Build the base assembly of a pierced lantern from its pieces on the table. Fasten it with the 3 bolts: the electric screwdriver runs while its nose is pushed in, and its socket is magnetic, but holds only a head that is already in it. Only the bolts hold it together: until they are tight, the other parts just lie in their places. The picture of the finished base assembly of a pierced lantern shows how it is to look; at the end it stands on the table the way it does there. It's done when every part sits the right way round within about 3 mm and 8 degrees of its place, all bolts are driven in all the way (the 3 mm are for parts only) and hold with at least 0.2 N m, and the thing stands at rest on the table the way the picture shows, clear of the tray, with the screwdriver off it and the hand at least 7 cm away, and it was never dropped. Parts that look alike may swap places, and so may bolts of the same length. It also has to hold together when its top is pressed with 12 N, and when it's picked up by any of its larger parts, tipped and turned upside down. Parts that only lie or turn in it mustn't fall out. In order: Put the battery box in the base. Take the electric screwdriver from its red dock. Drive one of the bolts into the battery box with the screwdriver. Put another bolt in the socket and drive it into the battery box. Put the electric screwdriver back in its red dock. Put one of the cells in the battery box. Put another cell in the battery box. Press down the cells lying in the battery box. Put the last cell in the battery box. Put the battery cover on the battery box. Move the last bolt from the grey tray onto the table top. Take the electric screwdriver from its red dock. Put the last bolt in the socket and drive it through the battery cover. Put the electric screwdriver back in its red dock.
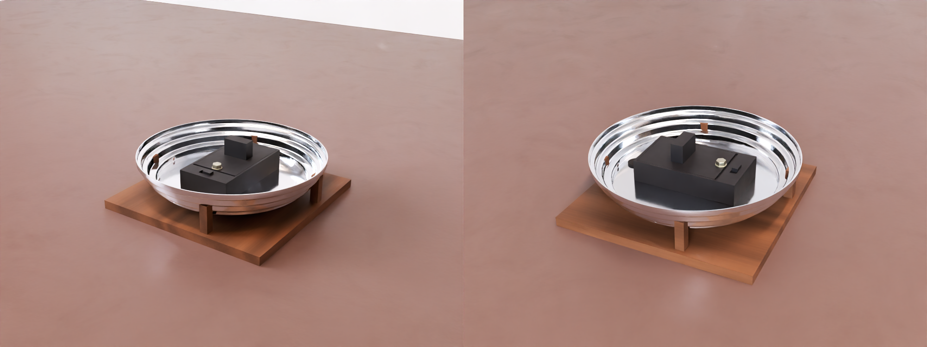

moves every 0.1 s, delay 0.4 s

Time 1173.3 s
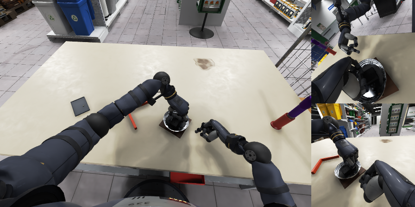C553 R548638311433573516514492599000t521544580i517547624m506543574r490540566l478539559e591622202 L528643331503600497418505558005t517468606i518439609m507456567r490459560l479459554e448605301

hold
hold
hold
hold
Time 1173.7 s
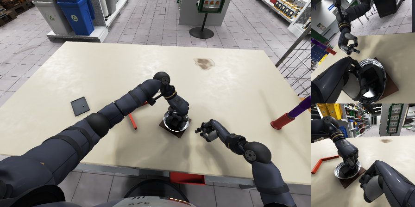C553 R548638311433573516514492599000t521544580i517547624m506543574r490540566l478539559e591622202 L528643331503600497418505558005t518468606i518439608m507456567r490459560l479459554e448605301

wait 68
Lt501499499
hold
hold
Lt500499499
hold
hold
Lt499499499
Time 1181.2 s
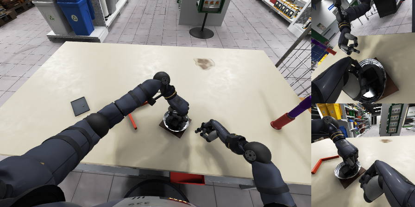C553 R548638311433573516514492599000t521544580i517547624m506543574r490540566l478539559e591622202 L528643331503600497418505558005t518468606i518439608m507456567r490459560l479459554e448605301

hold
hold
hold
hold
hold
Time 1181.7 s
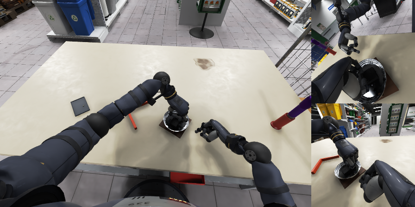C553 R548638311433573516514492599000t521544580i517547624m506543574r490540566l478539559e591622202 L528643331503600497418505558005t518468606i518440608m507456567r490459560l479459554e448605301

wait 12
L499500500499499499500
L498500501
hold
hold
hold
hold
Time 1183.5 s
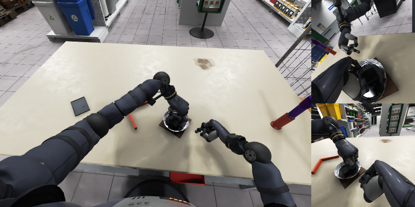C553 R548638311433573516514492599000t521544580i517547624m506543574r490540566l478539559e591622202 L528643331504600497418505557005t518468606i518440608m507456567r490459560l479459554e447605301

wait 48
Li501505498
hold
hold
hold
hold
hold
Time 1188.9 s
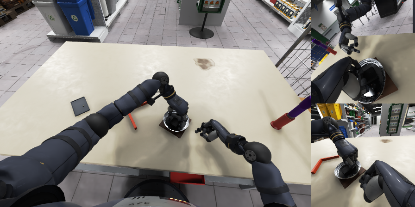C553 R548638311433573516514492599000t521544580i517547624m506543574r490540566l478539559e591622202 L528643331504600496418506557005t518468606i518440608m507456567r490459560l479459554e447605301

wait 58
Lt500499500
hold
hold
Lt500499499
hold
hold
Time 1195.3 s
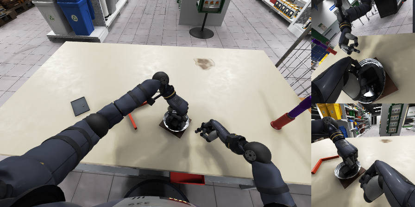C553 R548638311433573516514492599000t521544580i517547624m506543574r490540566l478539559e591622202 L528643331504600496418506557005t518469607i519440608m507456567r490459560l479459554e447605301

hold
L501500500i500504498
hold
L500500500
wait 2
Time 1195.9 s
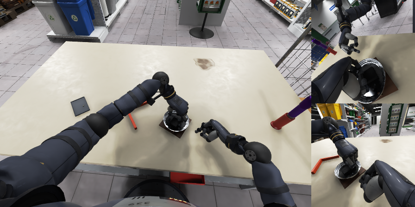C553 R548638311433573516514492599000t521544580i517547624m506543574r490540566l478539559e591622202 L528644331504600496418506557005t518469607i519440608m507456567r490459560l479459554e447605301

hold
hold
hold
hold
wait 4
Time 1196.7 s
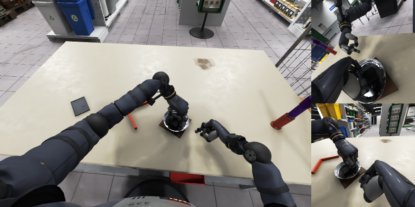C553 R548638311433573516514492599000t521544580i517547624m506543574r490540566l478539559e591622202 L528644331504600496418506557005t518469607i518440608m507456567r490459560l479459554e447605301

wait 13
Lt499498499
hold
hold
hold
hold
hold
hold
hold
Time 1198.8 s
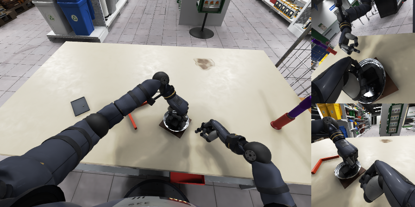C553 R548638311433573516514492599000t521544580i517547624m506543574r490540566l478539559e591622202 L528644331504600496418506557005t517469607i518440608m507456567r490459560l479459554e447605301

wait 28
Lt500498498
hold
hold
Li501504498
hold
hold
hold
hold
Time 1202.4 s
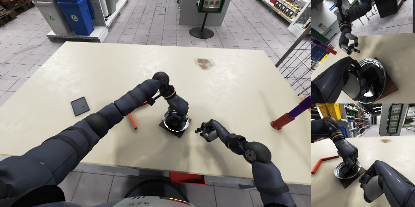C553 R548638311433573516514492599000t521544580i517547624m506543574r490540566l478539559e591622202 L528644331504600496418506557005t518468606i518440608m507456567r490459560l479459554e447605301

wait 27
Lt500499499
hold
hold
hold
hold
hold
hold
hold
hold
hold
hold
hold
hold
hold
hold
hold
hold
hold
hold
hold
hold
Li500503499
Lt500499500i500501500
Lt500501500i500499500
Lt500503501i500498500
Lt500504499i500497499
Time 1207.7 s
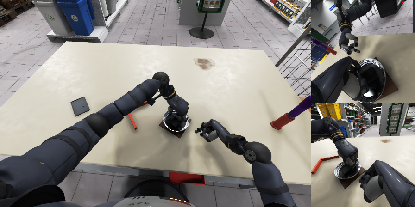C553 R548638311433573516514492599000t521544580i517547624m506543574r490540566l478539559e591622202 L528644331504600496418506557005t518468606i518440608m507456567r490459560l479459554e447605301

Lt500505501i500496499
Lt499504500i499494500m500500503r500501503l500501503
Li499496500m500500505r500501504l500501504
Lm500500505r500501505l500501504
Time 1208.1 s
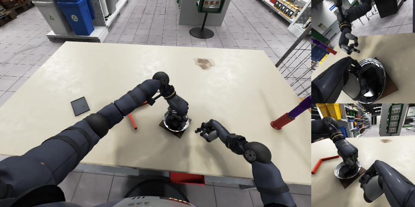C553 R548638311433573516514492599000t521544580i517547624m506543574r490540566l478539559e591622202 L528644331504600496418506557007t518469607i518438609m507456567r490459560l479459554e447605301

Lm500500504l500501503
L500499500r500500502
L500497500r500500501
L500494501500499500500r500500501
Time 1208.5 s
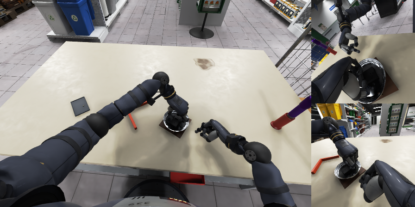C553 R548638311433573516514492599000t521544580i517547624m506543574r490540566l478539559e591622202 L528644331504600496418506557015t517475607i517432608m507456571r490460563l479460557e447605301

L499489505500496500500
L499484510501493501500
L499482513501489501500
L500483514501487501500
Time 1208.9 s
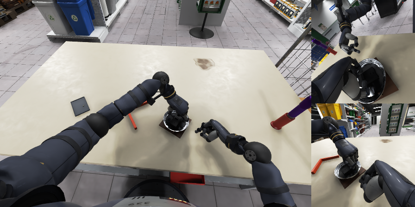C553 R548638311433573516514492599000t521544580i517547624m506543574r490540566l478539559e591622202 L528643331504600496418506557015t517475607i517432608m507456574r490460565l479461559e447605301

L499486513501489501500
L499490511501492500500
L499495506
L500499502500499500500
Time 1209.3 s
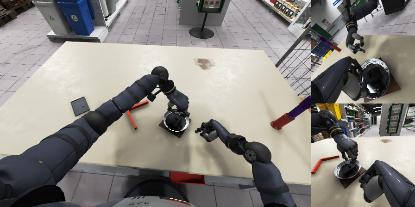C553 R548638311433573516514492599000t521544580i517547624m506543574r490540566l478539559e591622202 L528636335504600498411504546015t517475607i517432608m507456574r490460566l479461559e446603303

L500500500
hold
hold
hold
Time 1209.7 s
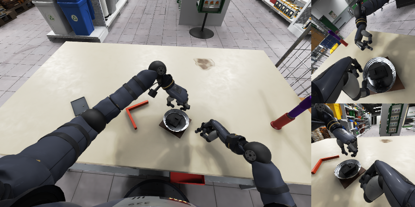C553 R548638311433573516514492599000t521544580i517547624m506543574r490540566l478539559e591622202 L527632339504600499407504537015t517475607i517432608m507456574r490460566l479461559e445602304

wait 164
Rt500500501i499504501
Rt499499515i499517504m500501509r500499504l500500501
Rt497483537i500537505m499509530r500499521l501498513
Rt494456542i501546502m498535547r498523548l499508537
Rt496450528i503540498m498554540r498558551l495539547
Rt497460508i504525496m499549520r498560533l493566529
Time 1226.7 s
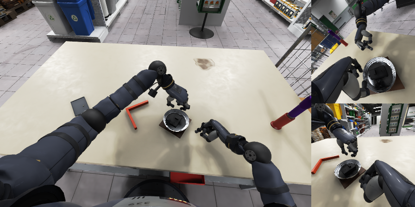C553 R548638311433573516514492599000t521544580i517547624m506543574r490540566l478539559e591622202 L527632339503600499407504537015t517475607i517432608m507456574r490460566l479461559e445602304

Rt499480498i503515496m500532504r500541508l496553509
Rm500515500r500519498l499527495
Rr500510498l500510495
hold
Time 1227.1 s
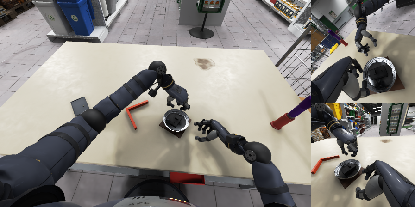C553 R548638311433573516514492599059t516508625i518591628m504573622r488560614l476546597e591622202 L527632339503600499407504537015t517475607i517432608m507456574r490460566l479461559e445602304

hold
hold
hold
hold
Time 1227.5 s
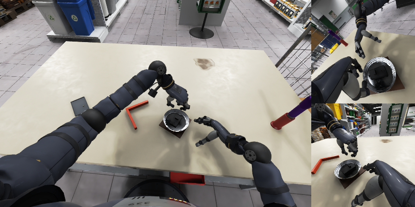C553 R548638311433573516514492599096t515488623i521602625m504606626r488606622l472602604e591622202 L527632339503600499407504537015t517475607i517432608m507456574r490460566l479461559e445602304

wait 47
Rt500501501i500502500m500498500r500498500l500499501 Lt501497500i501503500
R502497499500500501500 L497497500500498500500t500498499i500502499
R505492499t500504501i500499500r500497500 L493494500500496500500t500497499i500503499m500500497r500500497l500499498
R511485499501501502500t500505502i500497501r500497500l500497502 L485492501500491501500t500497499i500502499l501500497
R516478499501502503500t500508503i500495502m500498500r500495500l500496502 L478490502500485502500t500498500m500500497r500500497l501500497
R520471499501502504500t500507502 L470489502500479502500i500502500m500500497r500500497l500500498
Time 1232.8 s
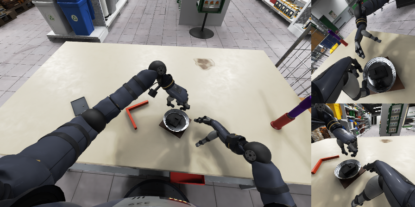C553 R549638311433572516514492599096t515489623i521603625m504605626r488605621l472604603e591621202 L527632339503600499407504536013t517473607i518434608m507456574r490460566l479461559e445602304

R524465499502502505500t500504501r500497500 L464489502500474503500t500499500m500500497l500499498
R529462500502503506500t500502501 L460491503501471503500t500499500i500502500m500500497r500499498
R533461501502504507500t500502500 L459494504501469503500t500498499l500499499
R535462500502503507500 L458497504500468504500t501498500i501502500r500499499
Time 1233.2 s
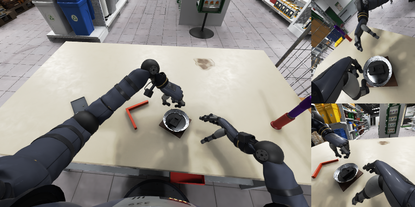C553 R555628310430569518517491598090t515496625i521599626m504603626r488600621l472600605e596618201 L518628340501600500401501515009t517470606i518436607m507456570r490460562l479461556e435604301

R536463499501503507500e512491501 L458498505500468504500t501498500i500502500
R537463499502503507500 L457500506500468503500
R536463499502503508500 L455502506500468503500t500498500i500502500
R536464499502504507500i500501500 L455503506500469504500
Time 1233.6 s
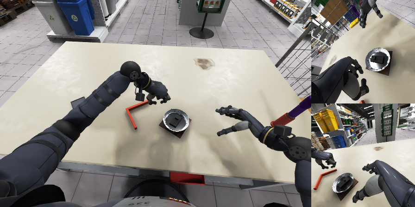C553 R569611311425562524522490597086t515499626i521597627m504603626r488599621l472599605e604613200 L500625342497600500405497469006t517469605i518438607m507456567r490459560l479460554e419607294

R537464500502504507500i500500499m500499500 L456503506500469504500t500498500
R539466500502503507500 L457503506501468504500i500502499
R540469498502503507500t501501500i500499499m500498500 L458504504501468504500t500498499
R541471498502503507500 L457505503500468504500
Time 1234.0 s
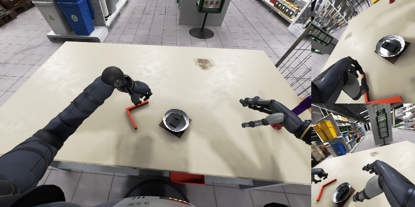C553 R585595310420553530529490595085t515500626i521597627m504603626r488599621l472599605e609610202 L480626345492600498430493429003t518467606i518440607m507456567r490459560l479460554e407608286

R543472498502504507500t500502500i500499500m500498500 L457505503500468504500t500501501i500499501m500500503r500500502l500501502
R545474500502504507500t500502500i500499500m500498500 L457505504500468504500
R547477502502503507500 L457505505500468504500t500501501e493499495
R548480503502503507500t500494499i500503500m500498500l501499501 L456506505500468504500m500500502r500500502l500500502
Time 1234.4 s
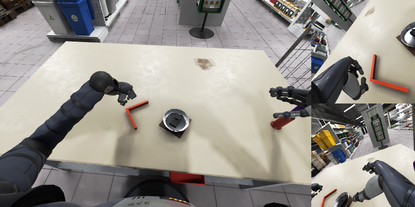C553 R600582310417544534534490594084t515500626i521596626m504601626r488599621l472599605e612607205 L463627346490599495466492406001t518465605i518442606m507456567r490459560l479460554e402608281

R548482501501504507500 L456507505500468504500m500500502r500500502
R549487501501504507500t500494499l500499500 L457508504500469504500r500500502l500500502
R550493502502504507500i500500499 L459509505500469504500m499500502r500501503l500500502
R548503504502504507500e510488512 L460511505500468504500m499500502
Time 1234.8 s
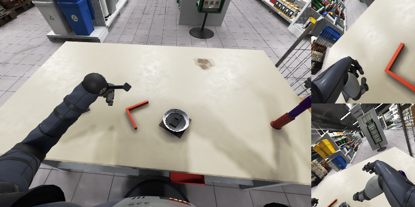C553 R620570310415534540539491592080t515502626i521595626m504599626r488599621l472599605e618603210 L444629348489599490515492401002t518466606i518441607m507457570r490459562l479461556e399608278

R546511506502503507500 L460513505500468504500m500500502
R541522507502504507500 L461514505500469504500
R535532508502504507500 L463515505500471504500
R526542508502504507500 L468516504500475503500
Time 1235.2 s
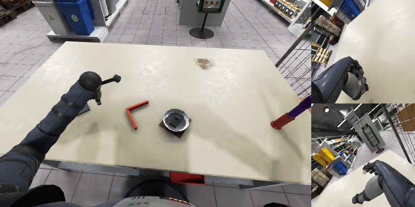C553 R642565310414524545545493589087t515496625i521598626m504598626r488599621l473596607e624598216 L426632350490598485559494420002t518466606i518441608m506457572r490460565l479461559e398609276

R518546507501504507500 L473515503500480502500
R511547507501504506500 L481513502500487502500
R506545507502503505500 L488509502500492501500
R501540507501503505500e492512508 L494505501
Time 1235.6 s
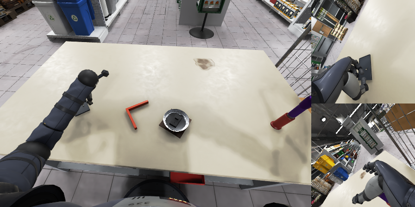C553 R660578314415511551551496586087t515496625i521598625m504598626r488599621l473595607e626596224 L407639353493598481591498458002t518466606i518441608m507457574r490460566l479460559e402610279

R497533507500502504500
R496524505500502502500 L499500499
R496515504501501501500
R497507502
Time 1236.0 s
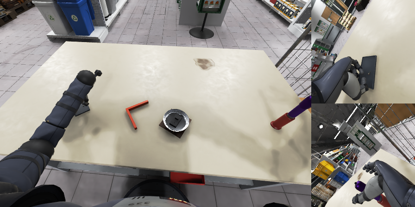C553 R663596317416503554554498584087t515496625i521598625m504598626r488599621l473595607e623601229 L402643353495598480596499471002t518466606i518441608m507457574r490460566l479460559e403610280

hold
hold
L500500500
hold
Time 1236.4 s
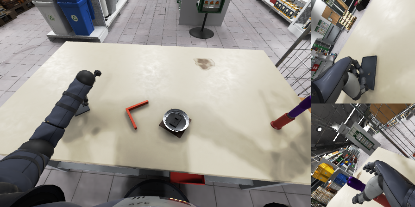C553 R662605319417500556556499583087t515496625i521598625m504598626r488599621l473595607e620604231 L401643353494598480596500471002t518466606i518441608m507457574r490460566l479460559e403610280

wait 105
L499502501500499500500
L498504503
L498507504500499500500
L497510504500498500500e501498503
L497511504500498499500
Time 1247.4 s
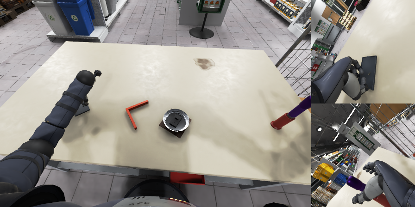C553 R661605319417500556556499583087t515496625i521598625m504598626r488599621l473595607e620605232 L401644353494598480596500471002t518466606i518441608m507457574r490460566l479460559e403610280

L497509503
L499507502
L500505501
L500503500
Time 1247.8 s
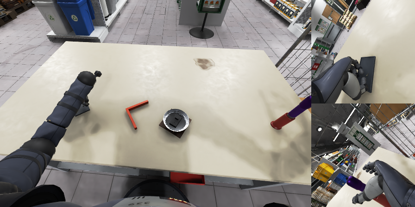C553 R661605319417500556556499583087t515496625i521598625m504598626r488599621l473595607e620605232 L400647355495598480596500473002t518466606i518441608m507457574r490460566l479460559e404610281

hold
hold
hold
hold
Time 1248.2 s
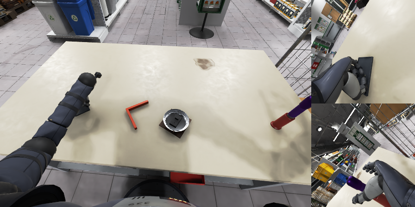C553 R661605319417500556556499583087t515496625i521598625m504598626r488599621l473595607e620605232 L400650356496598480596499474002t518466606i518441608m507457574r490460566l479460559e405610281

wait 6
L500503500
L500504500
L500504500
hold
hold
Li499499501
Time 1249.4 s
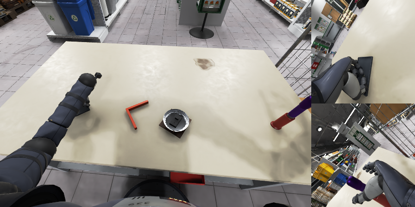C553 R661605319417500556556499583087t515496625i521598625m504598626r488599621l473595607e620605232 L400651356496598480596499474002t518466606i518441608m507457574r490460566l479460559e405610281

Li499499502
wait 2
Li499498502
Le510508499
hold
Lt500499500i500500502
Li500501500r500500499
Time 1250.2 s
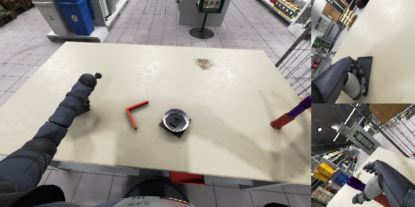C553 R661605319417500556556499583087t515496625i521598625m504598626r488599621l473595607e620605232 L399651356495598480597499474001t518466606i518441607m507457574r490460566l479460559e405610281

L499504500t500497499i500503499m500500497r500500497l500500498
L500505500t500497499
L501505499m500500497r500500497l501500497
Lt500498499i500502500m500500497r500500497
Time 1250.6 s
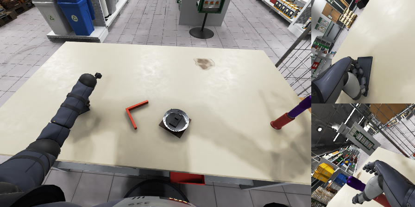C553 R661605319417500556556499583087t515496625i521598625m504598626r488599621l473595607e620605232 L399651356495598480597499474001t518465606i518441607m507457574r490460566l479460559e407612281

L501502500m500500497r500500497l501499498
L501504500m500500497r500500497l500500498
Lt500499500m500500497r500500497l500500498
Li500501501m500500497r500499498l500500498
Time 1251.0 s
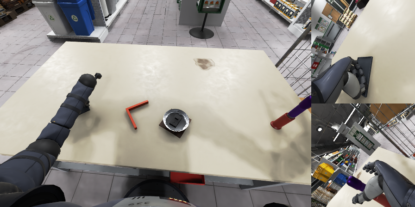C553 R661605319417500556556499583087t515496625i521598625m504598626r488599621l473595607e620605232 L399651356495598481597499474000t518462605i519443606m507457571r490460563l479460557e407612281

Lr500499498l500499498
Lt500499500m500499498
Li500501501r499499499
Lt500499500
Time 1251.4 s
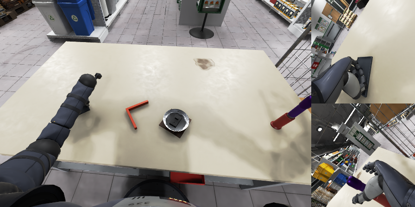C553 R661605319417500556556499583087t515496625i521598625m504598626r488599621l473595607e620605232 L399651356495598480597499474000t518461605i519445605m507457566r490460559l479460554e407612281

Lt500499500i500501501r500499499
hold
hold
Li500501501
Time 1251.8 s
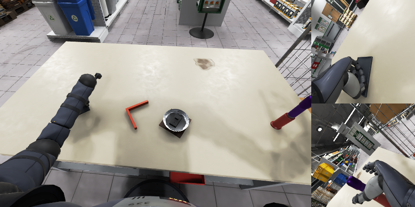C553 R661605319417500556556499583087t515496625i521598625m504598626r488599621l473595607e620605232 L399651356495598480597499474000t518460605i519446605m507456564r490459558l479459553e407612281

hold
L501503500t500499499
Lt500498499
L501502500
